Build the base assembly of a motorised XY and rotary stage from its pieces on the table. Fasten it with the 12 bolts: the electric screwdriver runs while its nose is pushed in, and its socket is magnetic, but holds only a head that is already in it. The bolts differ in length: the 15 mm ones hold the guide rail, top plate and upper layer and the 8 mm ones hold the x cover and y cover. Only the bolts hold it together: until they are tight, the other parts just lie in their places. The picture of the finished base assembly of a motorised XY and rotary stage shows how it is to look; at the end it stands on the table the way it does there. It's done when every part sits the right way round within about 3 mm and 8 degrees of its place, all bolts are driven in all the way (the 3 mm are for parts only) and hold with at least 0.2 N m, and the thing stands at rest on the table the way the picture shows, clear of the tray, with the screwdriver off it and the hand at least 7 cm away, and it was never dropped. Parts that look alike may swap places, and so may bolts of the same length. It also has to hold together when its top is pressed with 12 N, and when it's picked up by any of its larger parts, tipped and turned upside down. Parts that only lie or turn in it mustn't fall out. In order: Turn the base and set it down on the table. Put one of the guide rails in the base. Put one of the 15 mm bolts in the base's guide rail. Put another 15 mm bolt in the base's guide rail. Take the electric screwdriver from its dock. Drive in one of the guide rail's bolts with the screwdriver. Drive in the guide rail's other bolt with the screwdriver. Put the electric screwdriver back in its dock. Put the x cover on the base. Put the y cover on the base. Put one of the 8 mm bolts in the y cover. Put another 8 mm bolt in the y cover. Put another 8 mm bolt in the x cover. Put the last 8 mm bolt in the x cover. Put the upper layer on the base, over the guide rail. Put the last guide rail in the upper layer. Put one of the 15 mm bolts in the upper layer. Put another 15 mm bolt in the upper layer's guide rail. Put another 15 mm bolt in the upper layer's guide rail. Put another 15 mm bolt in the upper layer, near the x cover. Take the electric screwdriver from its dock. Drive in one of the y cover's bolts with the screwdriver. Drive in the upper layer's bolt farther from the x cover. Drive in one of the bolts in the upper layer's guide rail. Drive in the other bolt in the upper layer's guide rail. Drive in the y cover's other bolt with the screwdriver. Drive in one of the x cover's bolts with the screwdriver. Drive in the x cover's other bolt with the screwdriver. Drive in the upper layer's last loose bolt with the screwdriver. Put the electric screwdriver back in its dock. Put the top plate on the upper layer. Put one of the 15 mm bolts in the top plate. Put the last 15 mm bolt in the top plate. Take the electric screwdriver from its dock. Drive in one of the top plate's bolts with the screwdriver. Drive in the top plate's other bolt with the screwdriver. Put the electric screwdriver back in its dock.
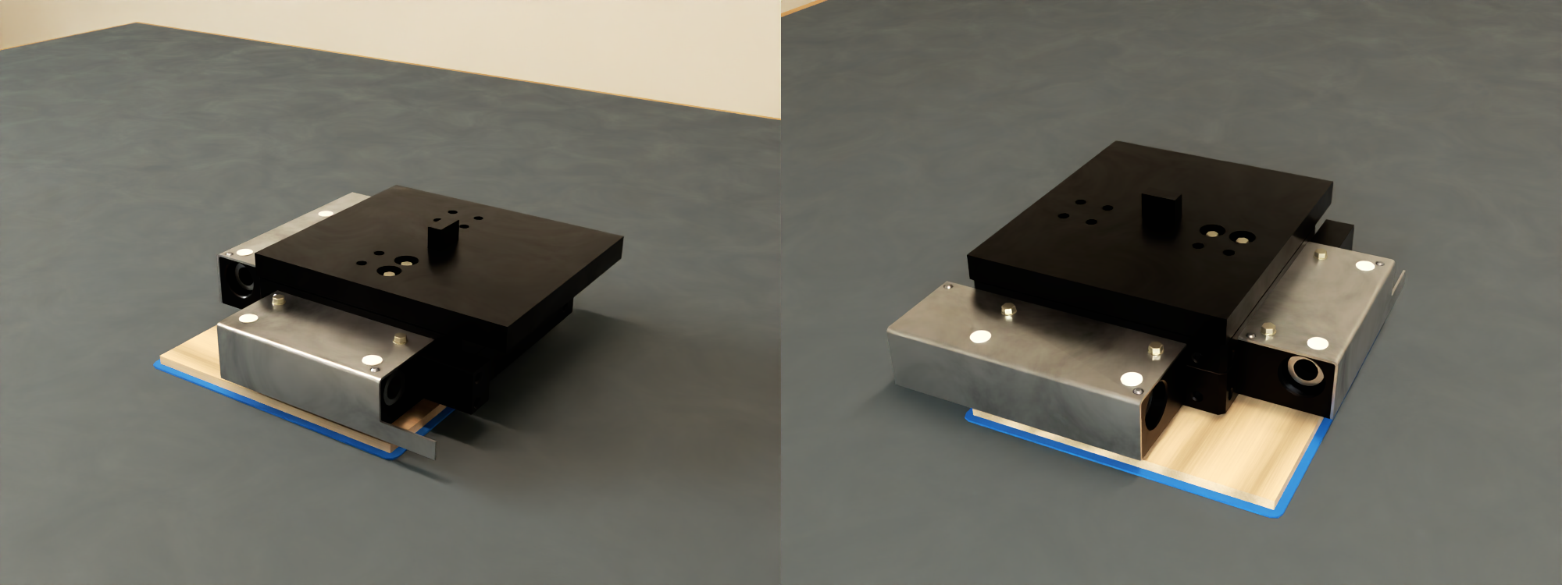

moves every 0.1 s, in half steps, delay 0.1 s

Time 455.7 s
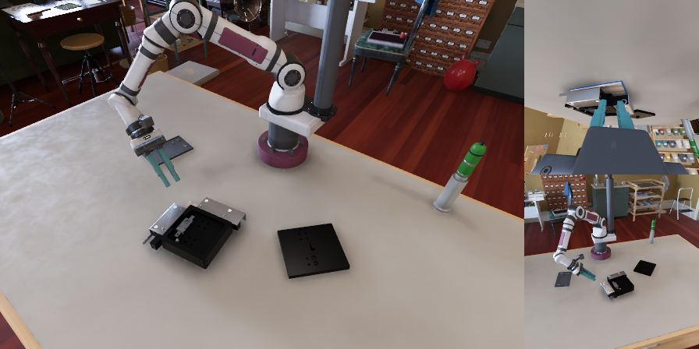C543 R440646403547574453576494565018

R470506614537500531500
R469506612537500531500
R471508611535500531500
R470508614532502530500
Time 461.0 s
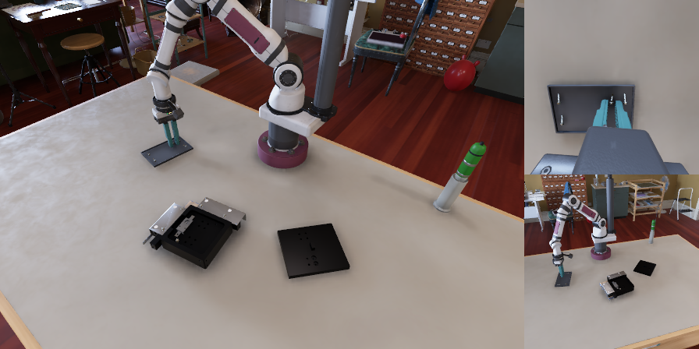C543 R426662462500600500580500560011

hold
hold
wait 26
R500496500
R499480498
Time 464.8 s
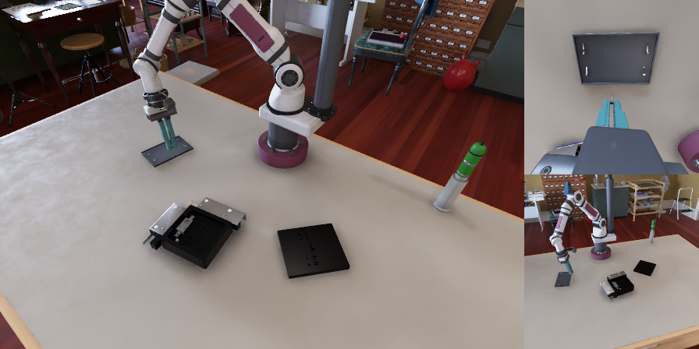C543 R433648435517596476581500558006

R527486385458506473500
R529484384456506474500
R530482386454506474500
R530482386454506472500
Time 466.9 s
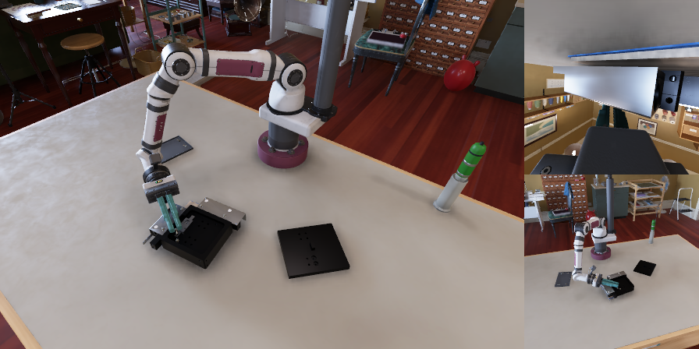C543 R452645359545515412589499546006

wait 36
R501504502498500499500
R501506502496500499500
hold
R498500501498500501500
hold
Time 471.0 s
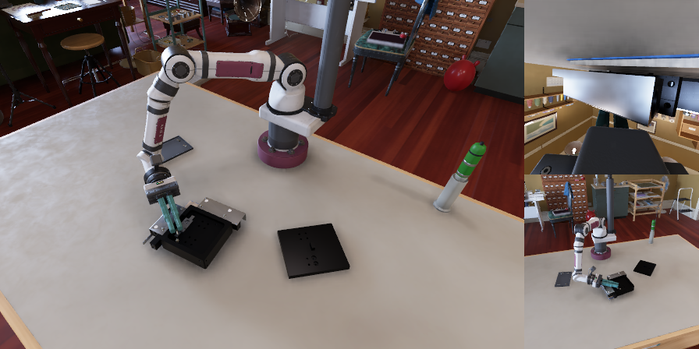C543 R452646359545513412589500546006

hold
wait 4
R500502500
hold
hold
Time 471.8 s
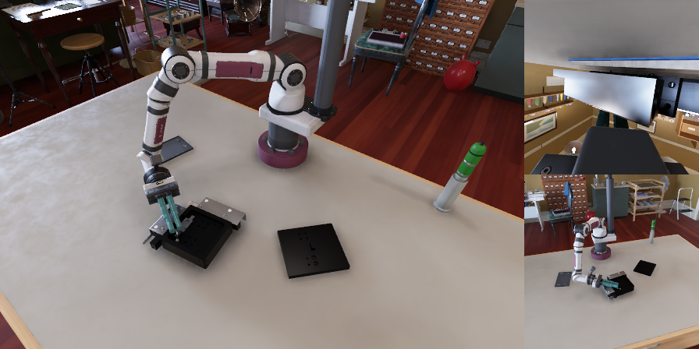C543 R452646359545512412589500546006

hold
R500502500
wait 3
R500502500
hold
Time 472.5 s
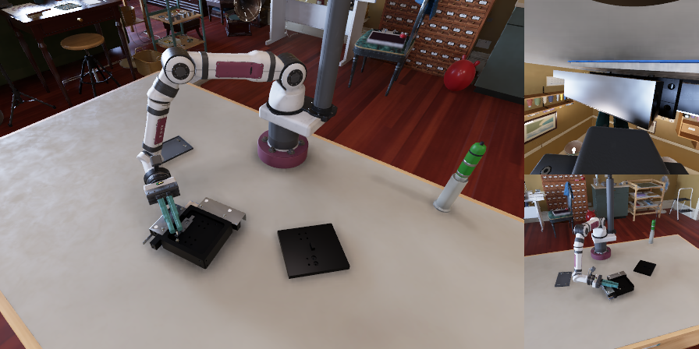C543 R452647359545513412589500546006

hold
R500502500
hold
hold
hold
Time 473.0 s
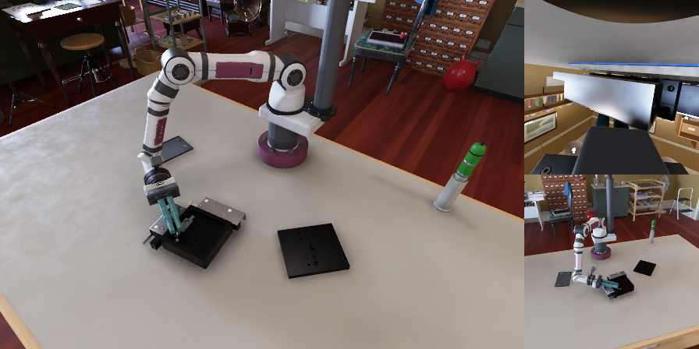C543 R452647359545513412589500546006

R500502500
hold
hold
hold
hold
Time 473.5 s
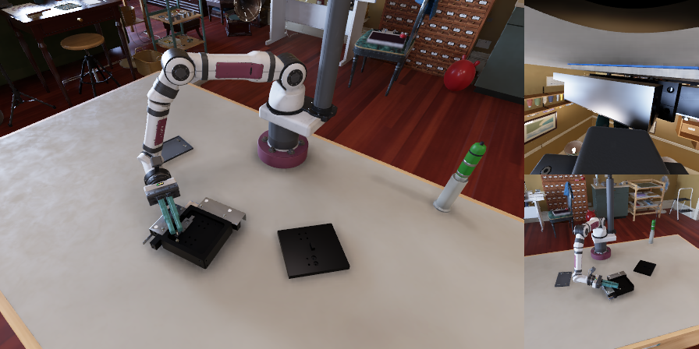C543 R452647359545513412589500546006

hold
hold
hold
hold
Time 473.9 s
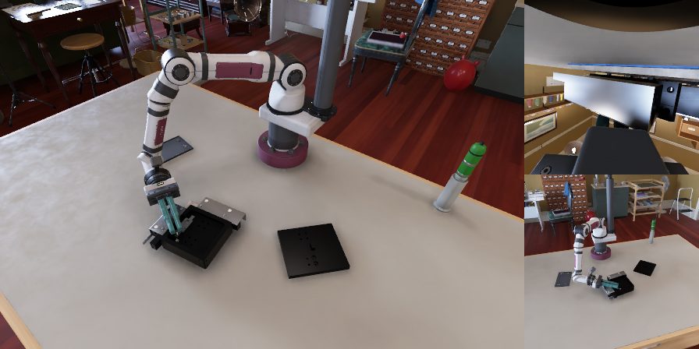C543 R452647359545513412589500546006

hold
hold
R500506500
R501510498500500500514
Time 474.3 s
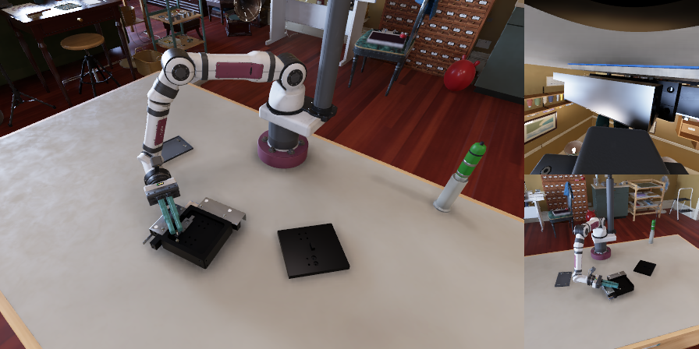C543 R452648359546512412589500546006

R501508498500500500505
hold
hold
hold
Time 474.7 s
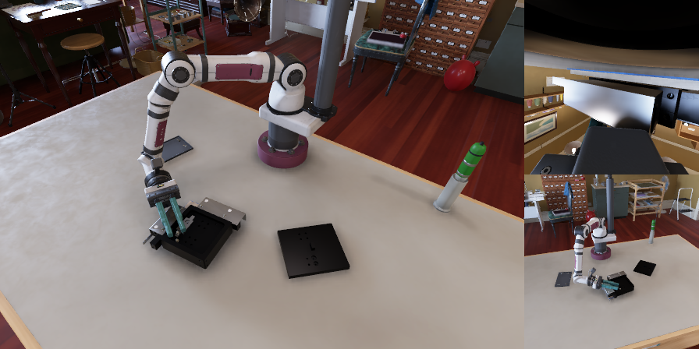C543 R452649359546512412589500546020

hold
hold
hold
hold
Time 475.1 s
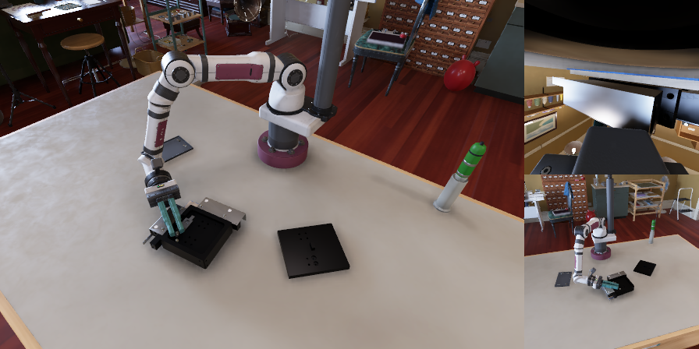C543 R452649359546512412589500546011

hold
hold
hold
hold
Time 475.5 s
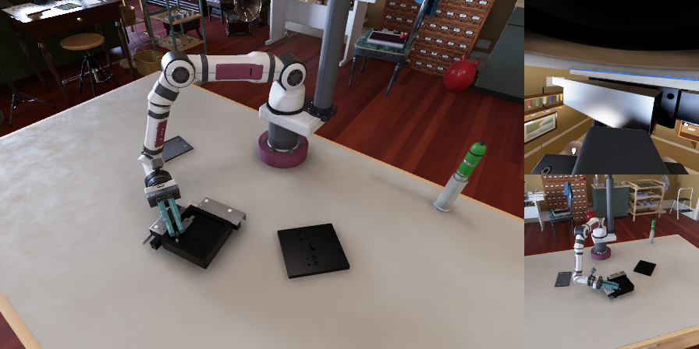C543 R452649359546512412589500546011

hold
hold
hold
hold
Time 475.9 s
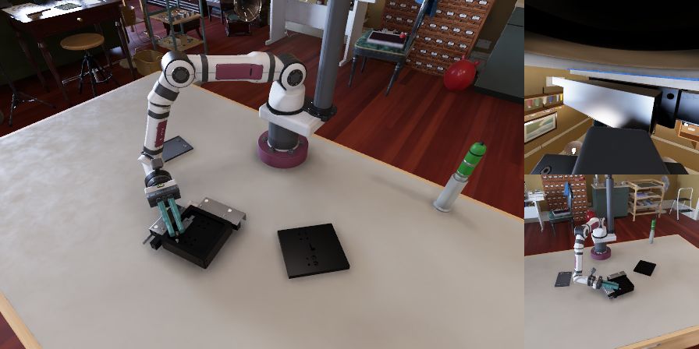C543 R452649359546512412589500546011

hold
hold
hold
hold
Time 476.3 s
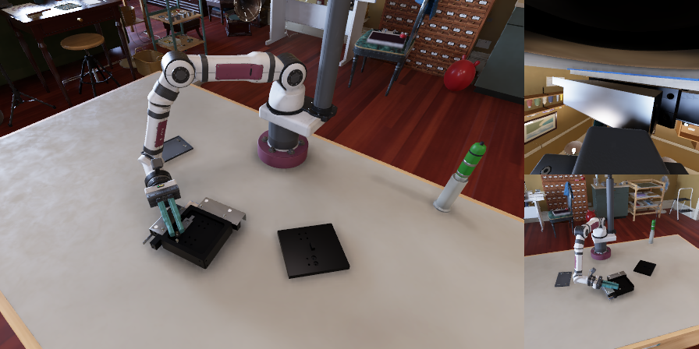C543 R452649359546512412589500546011

hold
hold
hold
hold
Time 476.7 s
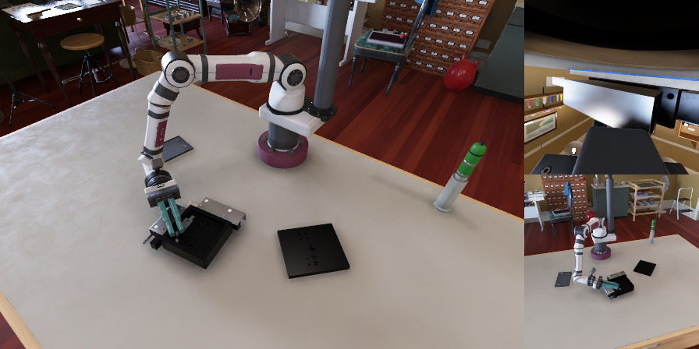C543 R452649359546512412589500546011

hold
hold
hold
hold
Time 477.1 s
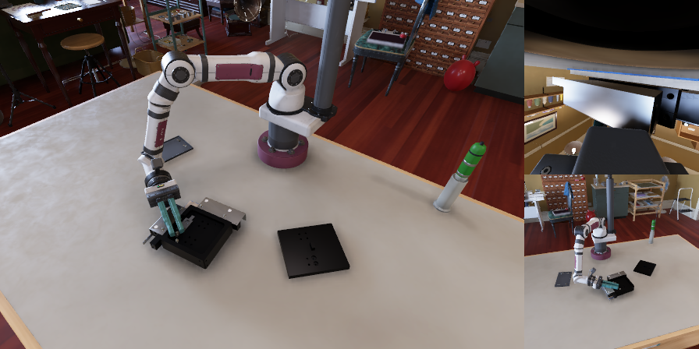C543 R452649359546512412589500546011

hold
hold
hold
hold
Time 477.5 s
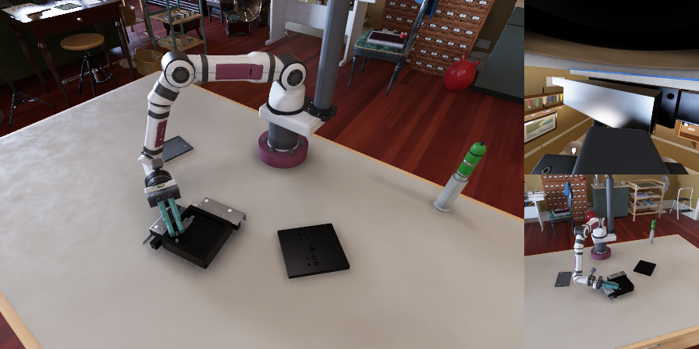C543 R452649359546512412589500546011

hold
hold
hold
hold
